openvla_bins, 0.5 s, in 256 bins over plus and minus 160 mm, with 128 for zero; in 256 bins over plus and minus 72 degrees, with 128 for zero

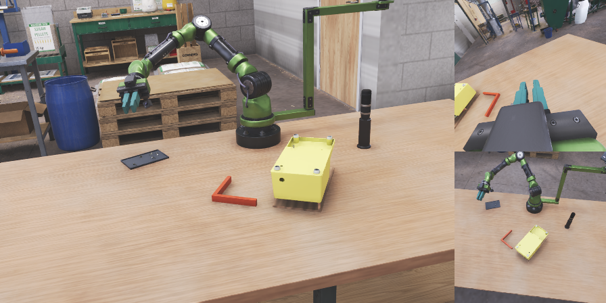R -302 -136 1356, 2 66 -75, -98 15 11, 14. Camera 604, -7 -92 -38

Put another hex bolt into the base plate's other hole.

142 178 244 153 95 131 38
